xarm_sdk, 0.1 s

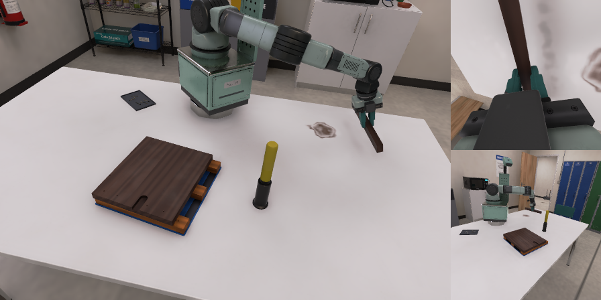R -410 486 71, -28 22 -93, 74 -57 -36, 21. Camera 597 930 684, -45 -62 -65, -83 55 5
arm.set_servo_cartesian([-410.0, 486.3, 71.2, -159.0, -0.3, 52.6])
arm.set_gripper_position(186)

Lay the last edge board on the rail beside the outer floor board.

arm.set_servo_cartesian([-364.4, 473.4, 77.3, -158.6, -0.5, 48.6])
arm.set_gripper_position(88)
